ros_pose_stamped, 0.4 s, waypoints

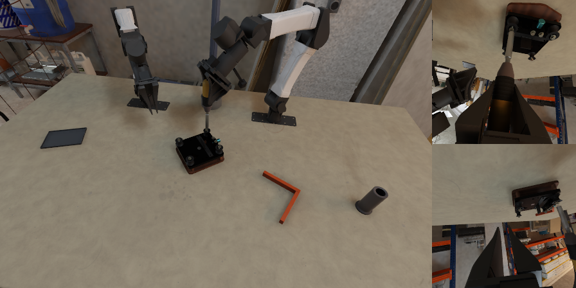R 263 -166 132, 63 45 -63, -59 81 -1, 16. L 251 38 202, 43 -60 -68, 81 58 0, 34. Camera 841 160 618, -68 -11 -73, -17 99 1
right_pose: {position: {x: 0.2630, y: -0.1664, z: 0.1322}, orientation: {x: -0.283, y: 0.858, z: 0.129, w: 0.410}}
right_gripper: {position: 0.0163}
left_pose: {position: {x: 0.2506, y: 0.0382, z: 0.2020}, orientation: {x: 0.420, y: 0.815, z: -0.182, w: 0.357}}
left_gripper: {position: 0.0340}

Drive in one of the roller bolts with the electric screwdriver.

left_pose: {position: {x: 0.2520, y: 0.0359, z: 0.1960}, orientation: {x: 0.421, y: 0.818, z: -0.178, w: 0.349}}
left_gripper: {position: 0.0240}
